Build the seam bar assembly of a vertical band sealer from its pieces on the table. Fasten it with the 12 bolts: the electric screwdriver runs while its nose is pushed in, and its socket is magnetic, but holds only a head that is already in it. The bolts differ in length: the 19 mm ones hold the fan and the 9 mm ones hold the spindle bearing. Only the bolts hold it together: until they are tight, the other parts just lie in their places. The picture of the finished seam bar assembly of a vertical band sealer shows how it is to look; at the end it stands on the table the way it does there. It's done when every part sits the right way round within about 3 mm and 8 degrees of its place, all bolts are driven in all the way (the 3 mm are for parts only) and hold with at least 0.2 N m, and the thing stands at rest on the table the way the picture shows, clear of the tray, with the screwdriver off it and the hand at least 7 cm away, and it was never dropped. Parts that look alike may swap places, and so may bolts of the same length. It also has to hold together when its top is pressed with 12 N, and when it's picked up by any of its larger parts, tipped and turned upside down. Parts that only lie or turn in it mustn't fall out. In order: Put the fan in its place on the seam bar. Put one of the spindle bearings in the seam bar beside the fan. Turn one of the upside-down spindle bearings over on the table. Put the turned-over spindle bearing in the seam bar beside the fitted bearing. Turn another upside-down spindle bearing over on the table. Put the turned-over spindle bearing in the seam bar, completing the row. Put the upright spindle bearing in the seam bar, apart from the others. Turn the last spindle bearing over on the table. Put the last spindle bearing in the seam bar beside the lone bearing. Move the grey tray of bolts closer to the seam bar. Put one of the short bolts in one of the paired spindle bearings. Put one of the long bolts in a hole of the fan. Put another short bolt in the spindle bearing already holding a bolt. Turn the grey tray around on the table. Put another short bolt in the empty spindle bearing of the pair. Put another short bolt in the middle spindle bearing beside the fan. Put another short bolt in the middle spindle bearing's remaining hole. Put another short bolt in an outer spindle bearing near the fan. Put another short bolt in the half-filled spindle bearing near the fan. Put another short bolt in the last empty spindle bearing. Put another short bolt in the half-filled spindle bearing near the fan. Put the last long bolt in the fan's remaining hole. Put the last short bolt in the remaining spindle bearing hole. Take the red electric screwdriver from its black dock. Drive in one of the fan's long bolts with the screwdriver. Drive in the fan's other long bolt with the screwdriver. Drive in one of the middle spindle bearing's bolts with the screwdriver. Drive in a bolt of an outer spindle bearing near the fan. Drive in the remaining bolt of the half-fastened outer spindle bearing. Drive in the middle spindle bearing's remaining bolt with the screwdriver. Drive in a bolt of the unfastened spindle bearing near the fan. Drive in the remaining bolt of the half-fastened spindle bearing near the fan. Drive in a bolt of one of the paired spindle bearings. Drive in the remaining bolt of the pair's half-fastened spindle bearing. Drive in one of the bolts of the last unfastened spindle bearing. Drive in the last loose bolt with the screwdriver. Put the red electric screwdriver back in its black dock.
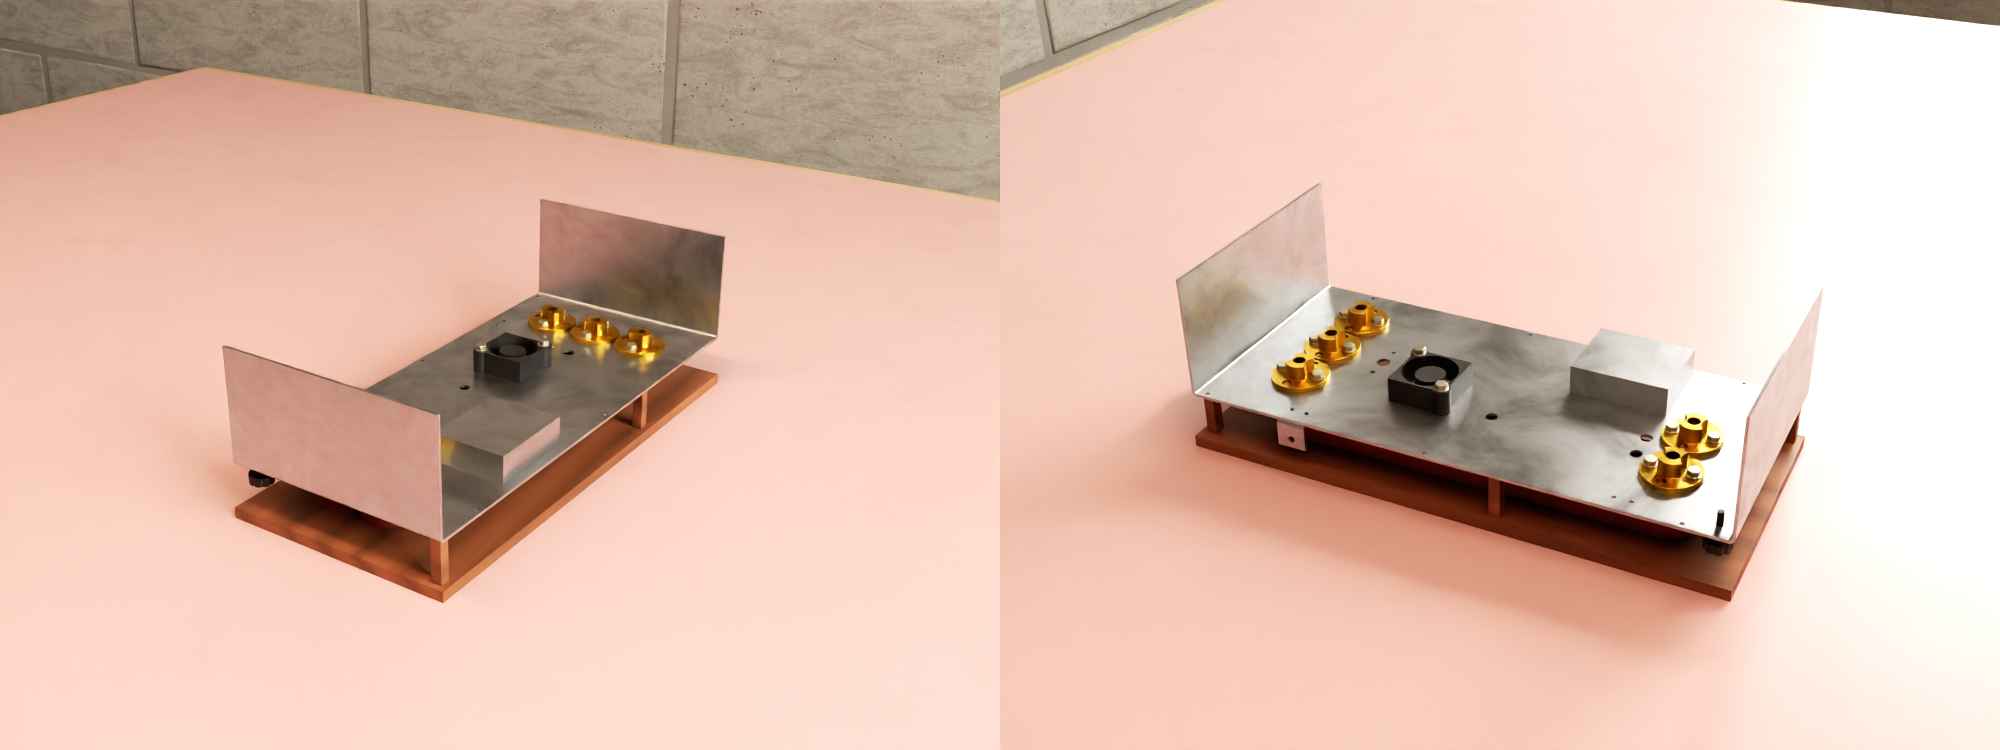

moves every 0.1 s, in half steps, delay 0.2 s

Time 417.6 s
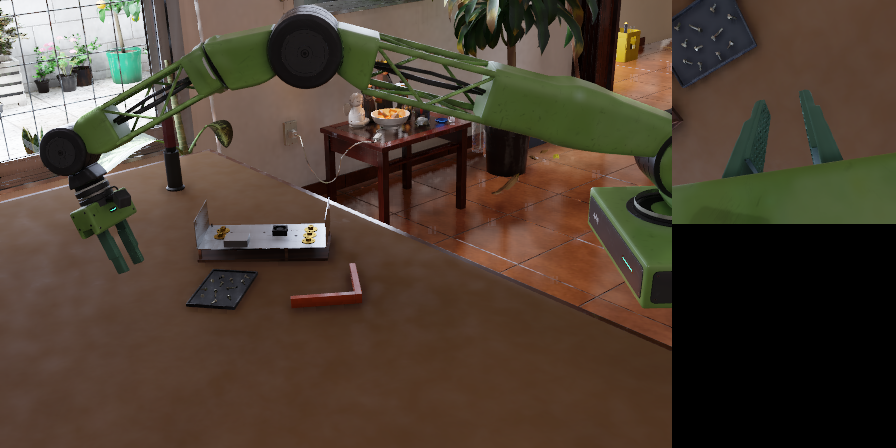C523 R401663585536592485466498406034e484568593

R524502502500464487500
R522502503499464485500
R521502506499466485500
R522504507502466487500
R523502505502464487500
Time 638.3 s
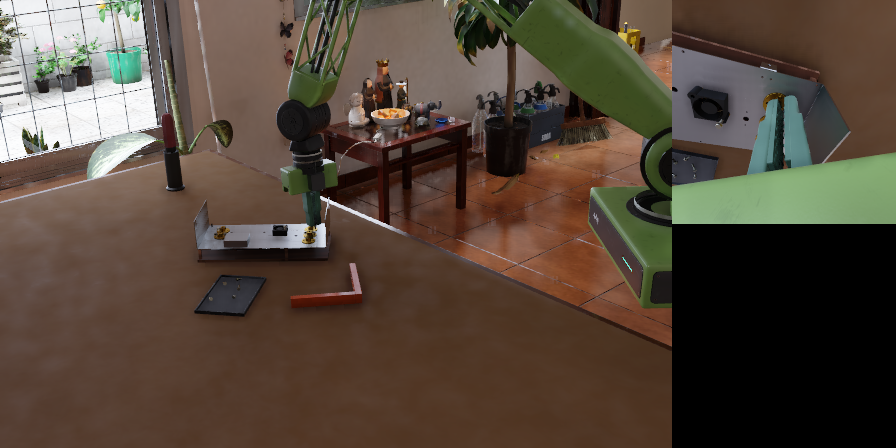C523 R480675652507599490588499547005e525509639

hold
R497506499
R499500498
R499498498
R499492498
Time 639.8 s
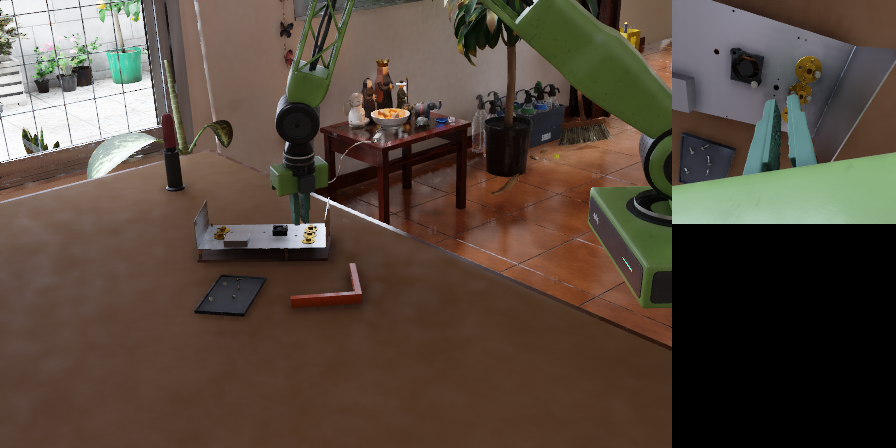C523 R472669640497599511589498545010e524504620

R473494469518500509500
R472496467518502509524
R473496465520502510500
R469498458521500512500
R462500452525500512500
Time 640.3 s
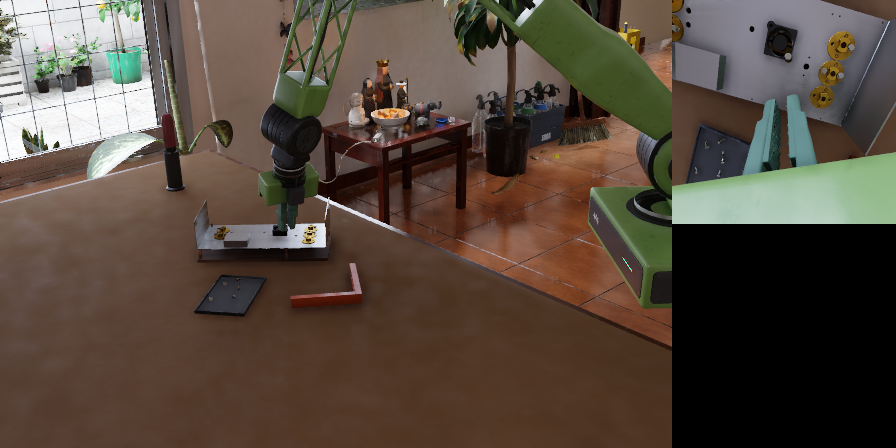C523 R465667632489596526590498544019e521504606

R457500447529502516500
R452502440531502517500
R454502440531502517500
R454504440530502515500
R457502441532500514500
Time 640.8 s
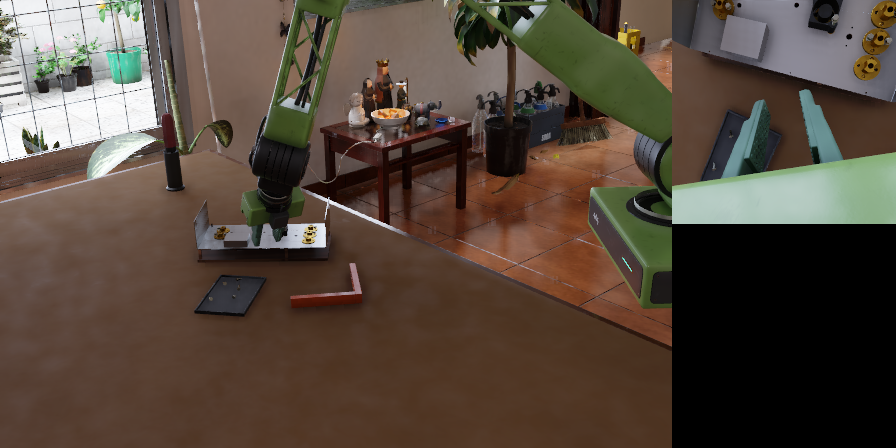C523 R454667617478584549590498543034e514512585

R455504443532500514500
R455510443530502515500
R458512445530502515500
R462514445530500515500
R466516450528500514500
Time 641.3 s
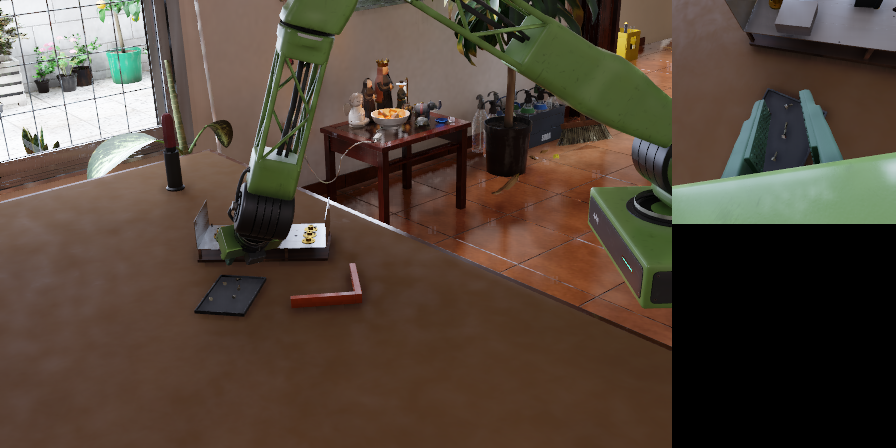C523 R443669602469564570591498542034e506527564

R470518455525502512500
R475516464520502510500
R482514472515500506500
R489510485508500504500
R493508492505500502500
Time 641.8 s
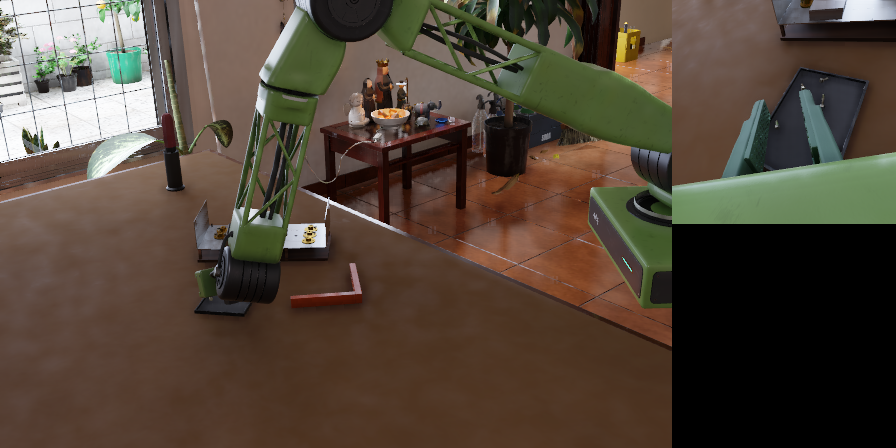C523 R435674589465544583592498540034e500543550

hold
hold
hold
hold
hold
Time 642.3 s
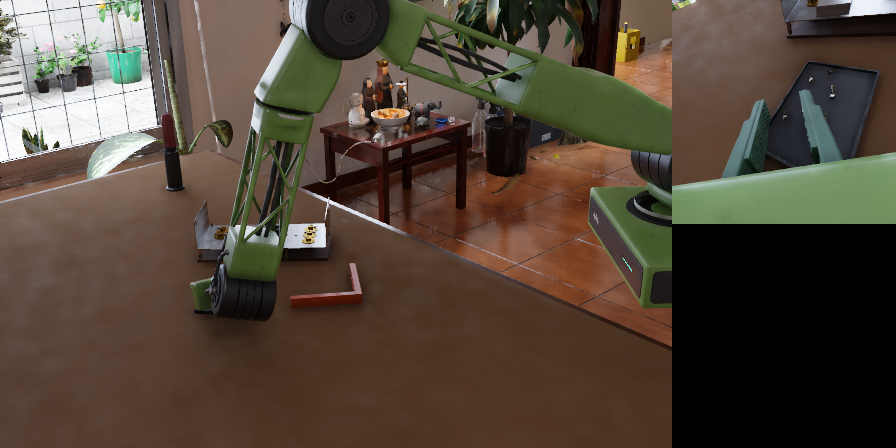C523 R433675588464541584592498540034e499545548

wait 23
R500500500500500500476
hold
R497502499500498500500
R496506501
R496508501
R496508501
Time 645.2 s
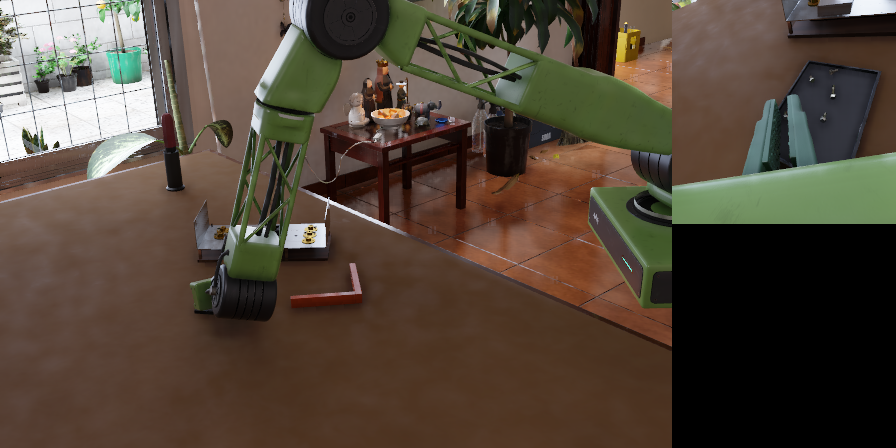C523 R433675588463541584591498541010e499545549

R494508502500498500500
R494510502
R496510501
R498510501
R499510503
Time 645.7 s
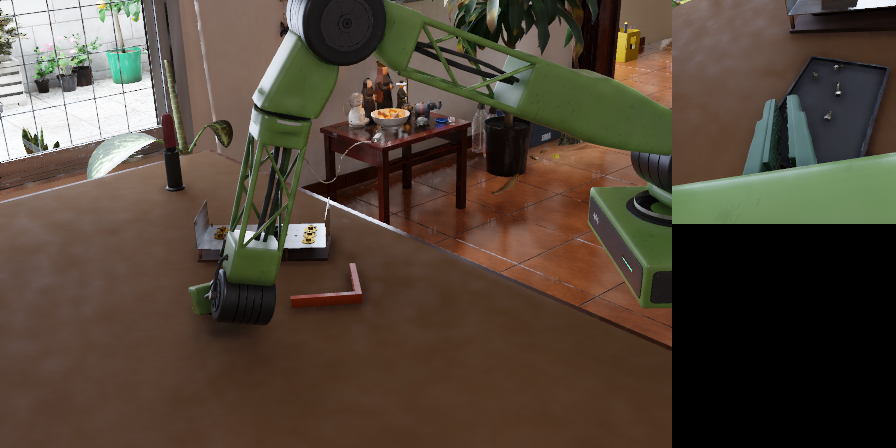C523 R432678588463541583591498542010e498548549

R499510503
R500506500
R500504500
R500504500500500500490
hold
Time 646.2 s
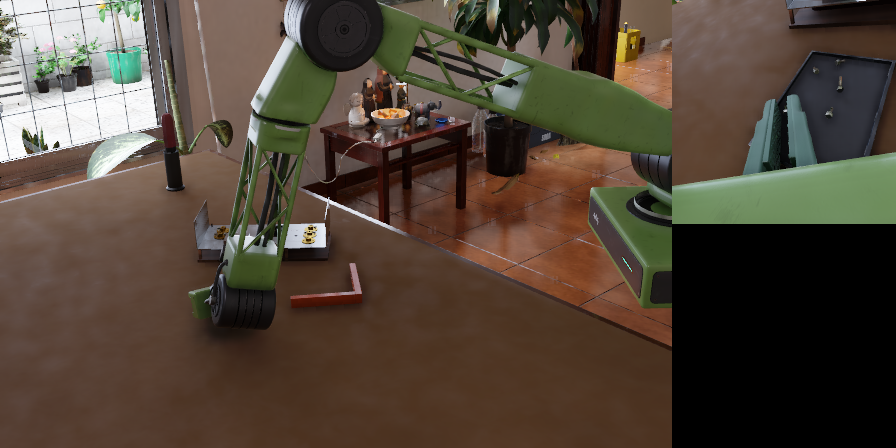C523 R432680589463541583591498542010e497549549

hold
hold
hold
hold
hold
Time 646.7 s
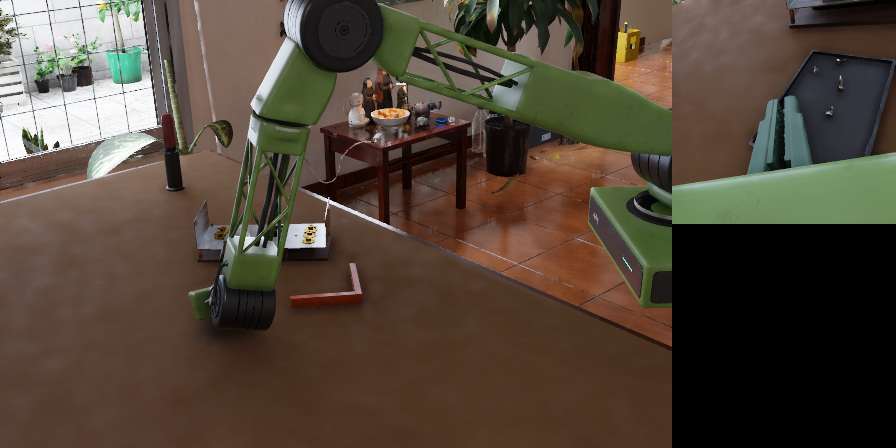C523 R432680589462541583591498542005e497550549

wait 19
R501500502
R501498502
R501492502
R501484504497500499500
R505472509493500498500
R510460516490502495500
R517450524485504493500
R524446534480504490500
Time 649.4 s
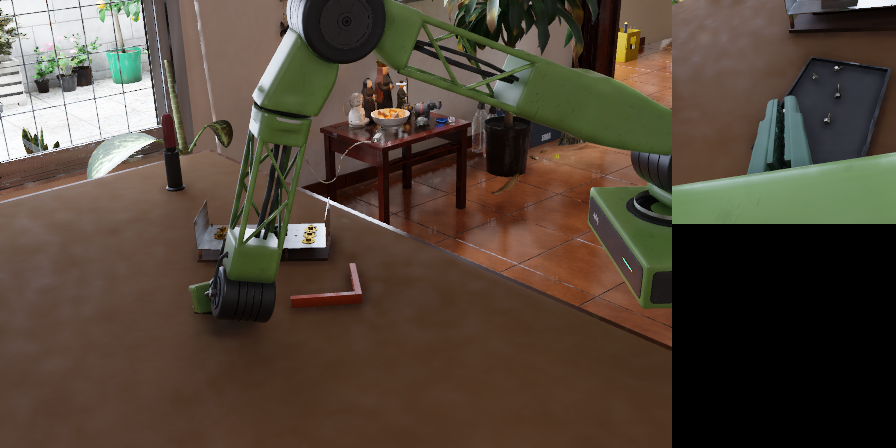C523 R432675590463544582591499542005e500542552

R529438543475506488500
R536438549470506487500
R540442556468506486500
R542448562468508486500
R542456562466508486500
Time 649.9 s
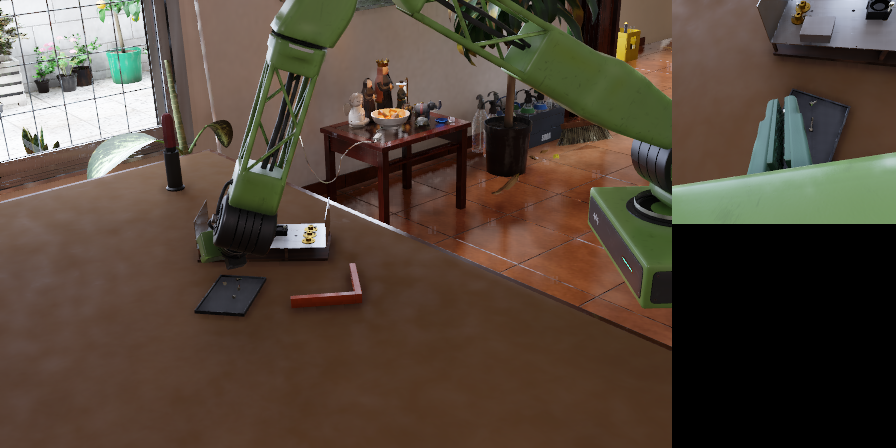C523 R440660601471563572592498538005e512517568

R543466559466506488500
R544474561466506488500
R545484563466506488500
R545494565466508486500
R545504565466508486500
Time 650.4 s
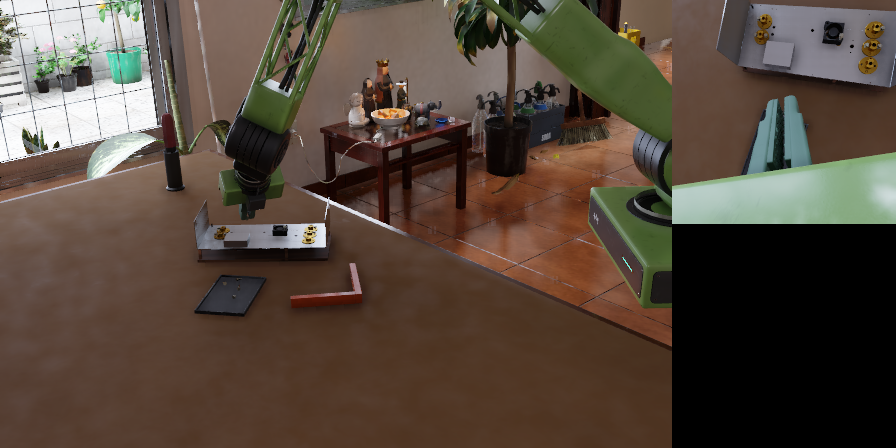C523 R451650617483585551594499533005e525500590

R542512562466506488500
R543518559470506491500
R541526558470506491500
R538534557470504491500
R538540555470504491500
